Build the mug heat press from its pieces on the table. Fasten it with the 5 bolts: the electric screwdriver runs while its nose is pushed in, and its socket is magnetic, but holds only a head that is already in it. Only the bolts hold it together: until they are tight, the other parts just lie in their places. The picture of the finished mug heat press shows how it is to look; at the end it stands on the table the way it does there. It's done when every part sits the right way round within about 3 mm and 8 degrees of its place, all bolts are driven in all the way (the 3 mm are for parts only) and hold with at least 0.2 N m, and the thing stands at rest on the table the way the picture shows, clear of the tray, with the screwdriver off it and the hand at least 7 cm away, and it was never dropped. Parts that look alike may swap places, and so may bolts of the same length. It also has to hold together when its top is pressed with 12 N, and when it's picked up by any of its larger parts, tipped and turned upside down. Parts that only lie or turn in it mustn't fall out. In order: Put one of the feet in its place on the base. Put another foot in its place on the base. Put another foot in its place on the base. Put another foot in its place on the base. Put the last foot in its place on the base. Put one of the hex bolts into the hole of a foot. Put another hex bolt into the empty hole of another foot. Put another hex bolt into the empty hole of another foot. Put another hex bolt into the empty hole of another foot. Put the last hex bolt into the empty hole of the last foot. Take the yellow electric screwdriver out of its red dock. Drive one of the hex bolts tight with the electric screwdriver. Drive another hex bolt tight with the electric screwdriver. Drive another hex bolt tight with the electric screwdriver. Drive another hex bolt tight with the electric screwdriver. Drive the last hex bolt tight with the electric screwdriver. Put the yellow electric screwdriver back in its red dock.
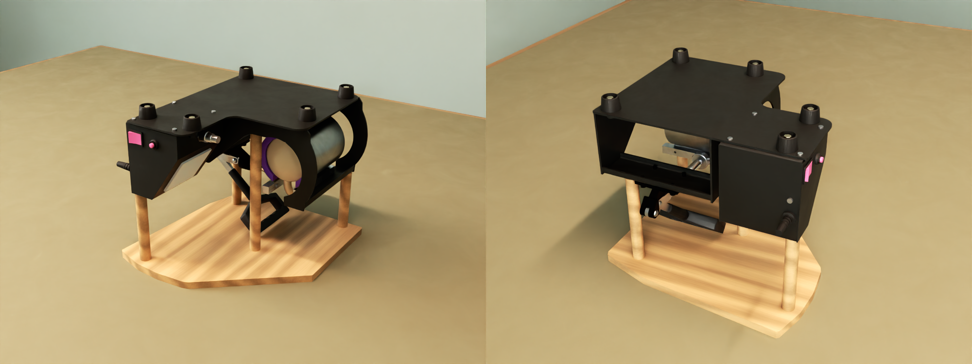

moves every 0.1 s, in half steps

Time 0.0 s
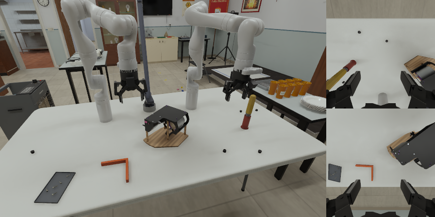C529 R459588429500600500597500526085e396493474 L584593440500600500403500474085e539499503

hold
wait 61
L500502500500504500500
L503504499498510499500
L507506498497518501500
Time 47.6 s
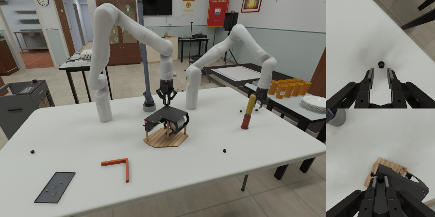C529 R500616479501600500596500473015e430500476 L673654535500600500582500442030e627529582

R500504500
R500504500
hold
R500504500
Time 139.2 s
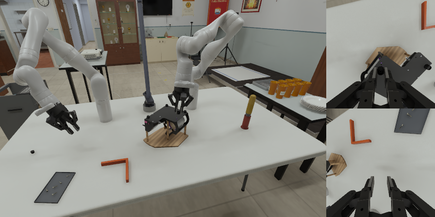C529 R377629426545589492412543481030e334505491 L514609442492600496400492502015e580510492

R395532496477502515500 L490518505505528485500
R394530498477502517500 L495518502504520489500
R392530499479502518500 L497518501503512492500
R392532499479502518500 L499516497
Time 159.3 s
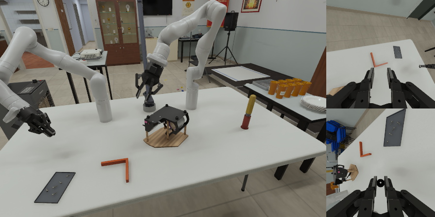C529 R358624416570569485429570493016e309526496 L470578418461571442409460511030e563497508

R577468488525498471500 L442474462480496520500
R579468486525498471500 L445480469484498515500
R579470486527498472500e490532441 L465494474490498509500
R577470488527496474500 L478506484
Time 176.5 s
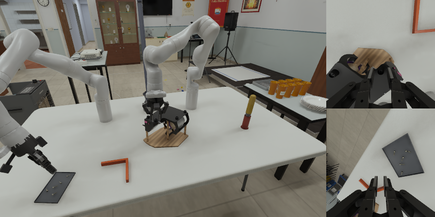C529 R385632367543590497425538554014e347524439 L485617437500600499401500488029e549515478

hold
hold
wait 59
R498504499501500503500 L500498500
R494510500504502508500 L500492500
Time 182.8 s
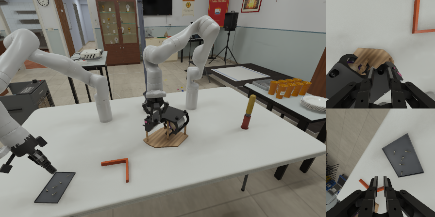C529 R385632367543590497424537554014e348524439 L485617437500600499401500488030e549515478

R491518501503506514500 L500484500
R484528503504510523500 L500474500
R477540504505512532500 L504464501500496500500
R473550505505512534500 L509456503503488499500
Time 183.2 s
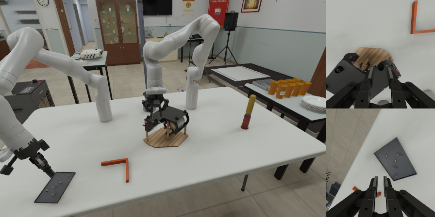C529 R381638367529596499423524560014e356522437 L485612437500600499401499487030e549513480

R469554504504512536500 L523458506505480498500
R469554504504512536500 L543466509506472496500
R478552503502510529500 L562476516506464496500
R484550503501508522500e539514476 L570484519506462494500
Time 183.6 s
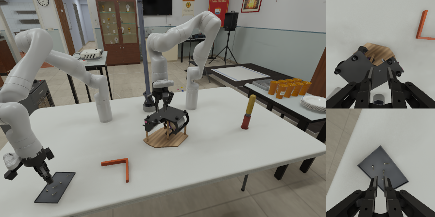C529 R376649368506600500425505566014e368523431 L493605439502600503405503468030e552509486

R491542501501504515500 L572488520506462494500
R502532501 L573490520506462494500
R500520500 L575492521506462494525
L576494519507462492500
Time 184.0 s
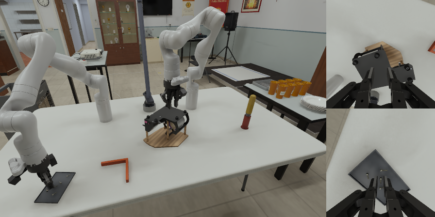C529 R374656368500600500426500568014e371526428 L509602444505600508418508443029e558505493

L576496519505462491500
R500500500 L579494518505462491500
L579492518505462491500
R500500500 L579496518505462491500
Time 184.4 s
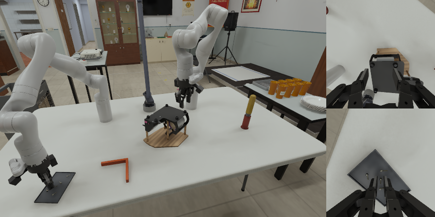C529 R374656368500600500426500568014e371526428 L525601447508599513438515423055e563501499

L575498521503464491500
L576496519504464489500
L576494519504462489500
L576496519504462489500
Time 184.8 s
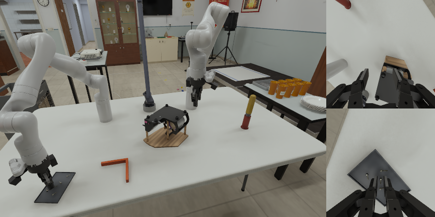C529 R374656368500600500426500568014e371526428 L541600451511598518462521410055e565499505

L577498522502462488500
L578498520503464486500
L577496517503464486500
L575498517503464486500
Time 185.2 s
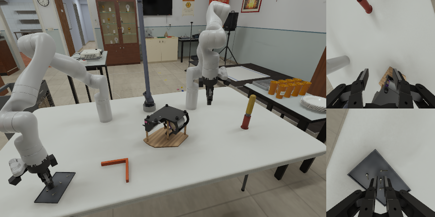C529 R374656368500600500426500568014e371526428 L558600456514596524490525404054e568497509

L574496519501464485500
L576498519501464485500
L576498519501464485500
L576498519501464485500
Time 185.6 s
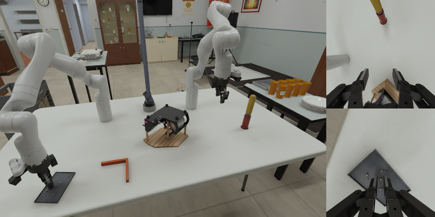C529 R374656368500600500426500568014e371526428 L574599460516594529518526405055e569497511

L574496519502464484500
L574496519500464483500
L574500519500466483500
L574498519500466483500
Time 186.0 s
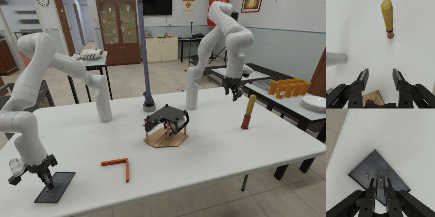C529 R374656368500600500426500568014e371526428 L589599463519592533545522413055e571497511

L575498521501466481500
L573498520499466480500
L573502520499466480500
L576500519499466480500
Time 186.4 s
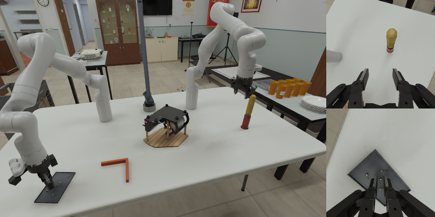C529 R374656368500600500426500568014e371526428 L605599468522590538568514428054e574498510

L573502520498466482500
L569502521498468482500
L563506521500474483500
L550512520500482487500
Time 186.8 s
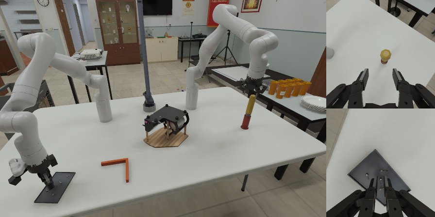C529 R374656368500600500426500568014e371526428 L620599472524587543584504446055e577500508

L536516517499488491500
L520518514
L508516507
hold
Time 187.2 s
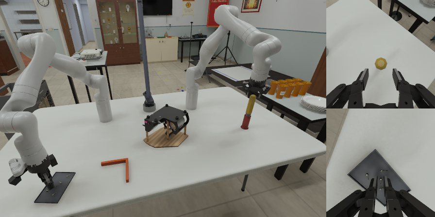C529 R374656368500600500426500568014e371526428 L625603475525587544587500450055e579501507

hold
hold
hold
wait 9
R500500500500502500500
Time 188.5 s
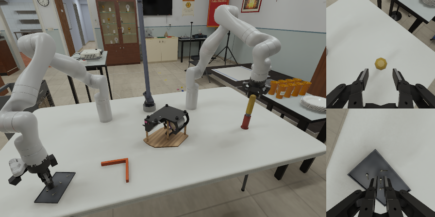C529 R374656368500600500426500568014e371526428 L625603475525587543587500450055e579501507

R498504499
R498508499
R498512499500502500500
R496512499
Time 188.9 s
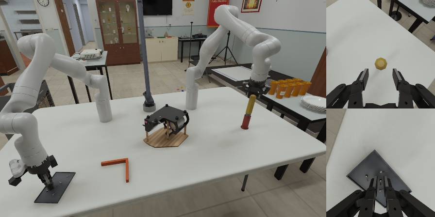C529 R374658368500600500427500569014e371527427 L625603475525587543587500450055e579501507

R498510499
R498508499
R500504500
R500504500500500500487
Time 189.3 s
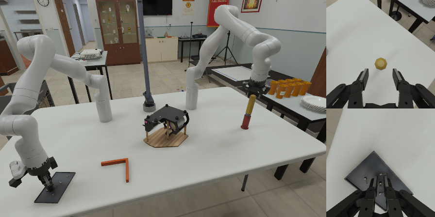C529 R374660367500600500427500569014e371528426 L625603475525587543587500450055e579501507

R500502500
R500502500
hold
hold
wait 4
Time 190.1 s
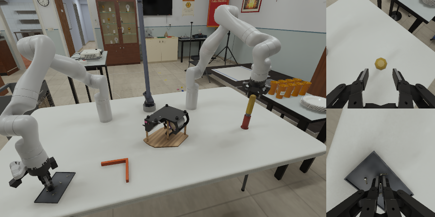C529 R374660367500600500427500569006e371528426 L625603475525587543587500450055e579501507

Re529496496
hold
hold
R500502500500500500500
